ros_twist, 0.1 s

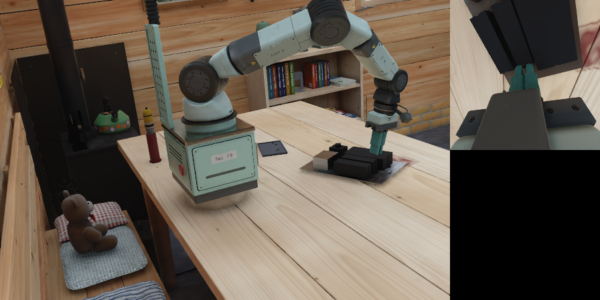R 491 -151 83, -17 10 -98, 96 26 -14, 6. Camera -417 -1296 622, 32 89 -33, 92 -37 -11

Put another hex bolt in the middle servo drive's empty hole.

twist: {linear: {x: 0.016, y: -0.055, z: -0.080}, angular: {x: 0.24, y: -0.31, z: 0.51}}
gripper: {position: 0.000}
